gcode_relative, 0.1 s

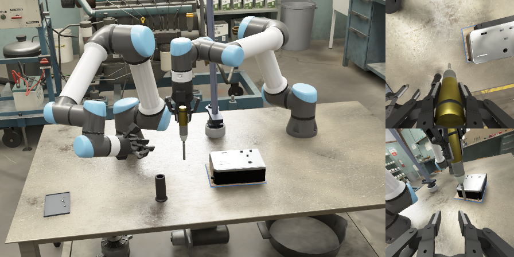R 478 -349 210, -55 77 -32, 83 46 -31, 36. L 440 -201 299, 0 0 -100, 26 97 0, 37. Camera 2127 -377 1045, -90 11 -43, 14 99 -3

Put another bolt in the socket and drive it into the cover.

T1 G91 G1 X2.3 Y-18.7 Z-8.8 A-6.0 B0.6 C-1.3 S11.3
T2 G91 G1 X0.0 Y0.0 Z0.0 A0.0 B0.0 C0.0 S26.9
